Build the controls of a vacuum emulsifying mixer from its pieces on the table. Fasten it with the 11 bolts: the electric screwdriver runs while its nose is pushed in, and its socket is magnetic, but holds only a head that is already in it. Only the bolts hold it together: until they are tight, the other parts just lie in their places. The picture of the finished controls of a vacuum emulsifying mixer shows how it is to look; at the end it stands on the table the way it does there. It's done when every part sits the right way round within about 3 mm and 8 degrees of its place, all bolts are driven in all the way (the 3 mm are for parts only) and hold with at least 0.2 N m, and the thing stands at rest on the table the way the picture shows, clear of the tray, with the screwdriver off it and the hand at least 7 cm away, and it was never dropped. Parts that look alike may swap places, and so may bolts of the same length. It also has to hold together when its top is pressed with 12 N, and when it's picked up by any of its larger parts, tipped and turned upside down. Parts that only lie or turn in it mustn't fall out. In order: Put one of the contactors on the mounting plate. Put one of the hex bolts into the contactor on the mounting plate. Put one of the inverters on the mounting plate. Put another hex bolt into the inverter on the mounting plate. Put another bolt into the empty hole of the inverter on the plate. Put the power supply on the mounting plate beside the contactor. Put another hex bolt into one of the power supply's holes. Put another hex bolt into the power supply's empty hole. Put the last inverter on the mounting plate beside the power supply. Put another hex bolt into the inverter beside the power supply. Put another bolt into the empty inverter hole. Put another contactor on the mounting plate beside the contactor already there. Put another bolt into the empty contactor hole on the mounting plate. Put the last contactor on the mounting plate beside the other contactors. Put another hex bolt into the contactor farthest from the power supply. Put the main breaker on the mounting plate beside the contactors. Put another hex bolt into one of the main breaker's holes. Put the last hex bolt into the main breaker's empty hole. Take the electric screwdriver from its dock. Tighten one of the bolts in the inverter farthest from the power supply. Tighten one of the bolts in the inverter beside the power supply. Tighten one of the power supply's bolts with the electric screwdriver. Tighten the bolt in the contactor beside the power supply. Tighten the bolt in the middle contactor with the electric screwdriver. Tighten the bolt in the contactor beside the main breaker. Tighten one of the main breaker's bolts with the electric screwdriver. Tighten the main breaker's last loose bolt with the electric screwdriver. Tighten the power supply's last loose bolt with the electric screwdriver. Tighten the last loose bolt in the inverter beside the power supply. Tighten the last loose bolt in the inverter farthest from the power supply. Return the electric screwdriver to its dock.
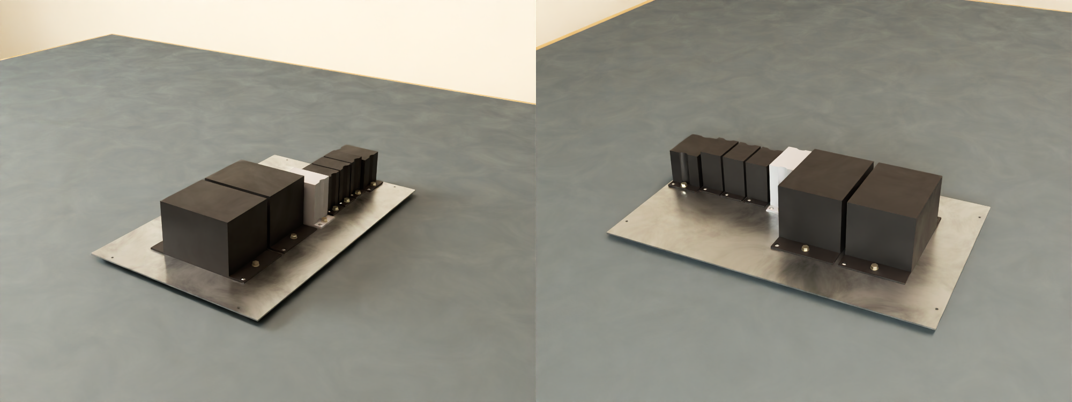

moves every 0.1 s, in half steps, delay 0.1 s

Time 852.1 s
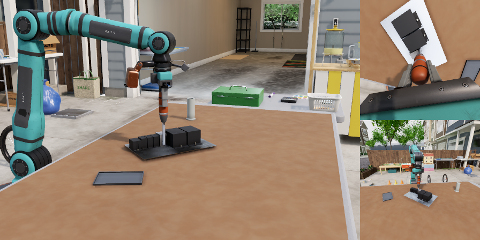C514 R483577606500600500526500403035

R498504501
hold
hold
R498504501
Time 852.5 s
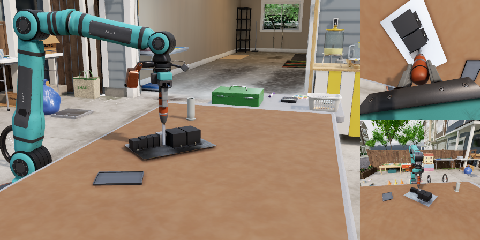C514 R483577606500600500526500403035

hold
hold
R498506501
hold
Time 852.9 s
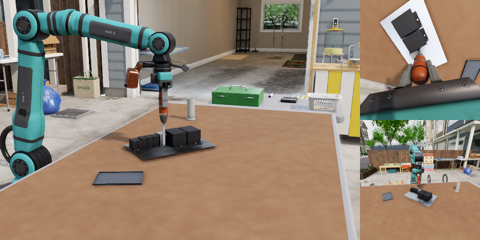C514 R483577606500600500526500403035

hold
hold
hold
hold
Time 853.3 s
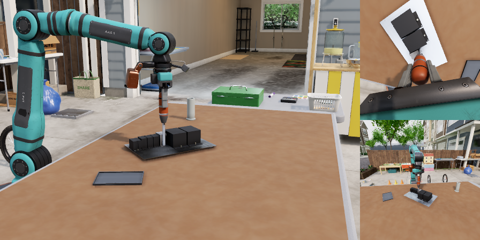C514 R483578606500600500526500403035

R500504500
hold
R498506501
hold
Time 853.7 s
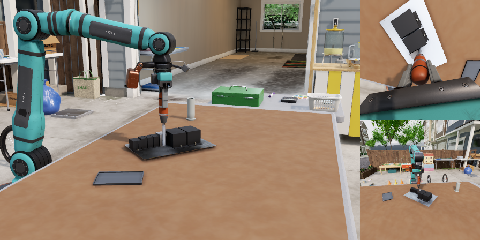C514 R483578606500600500526500403035

hold
hold
hold
hold
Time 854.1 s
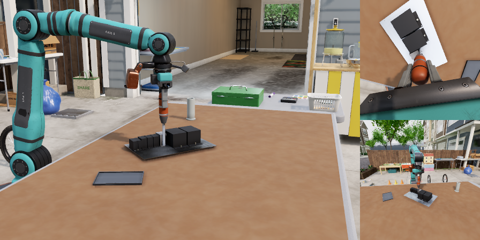C514 R483578606500600500526500403035

hold
hold
hold
hold
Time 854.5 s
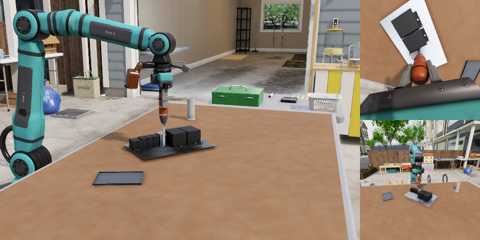C514 R483578606500600500526500403035

hold
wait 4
R498494501
R498484501
R500472491
